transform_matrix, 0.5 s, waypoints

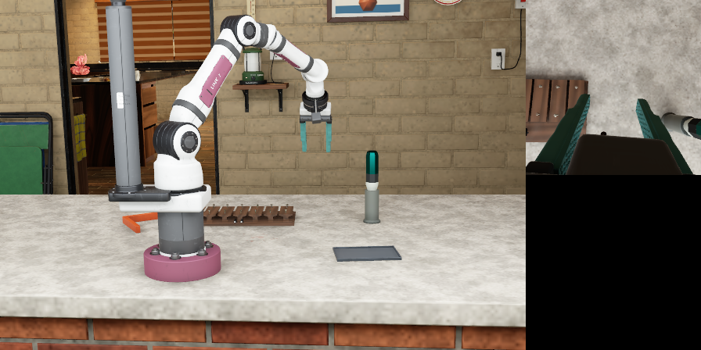R 470 -284 208, 47 0 -88, -3 -100 -2, 55. Camera -1460 -347 487, 98 11 -18, 11 -99 -2
matrix: 0.882 -0.033 0.470 0.470 -0.038 -0.999 0.002 -0.284 0.469 -0.020 -0.883 0.208; gripper: 0.055

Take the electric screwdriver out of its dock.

matrix: 0.739 -0.602 0.301 0.431 -0.564 -0.798 -0.213 -0.394 0.368 -0.012 -0.930 0.231
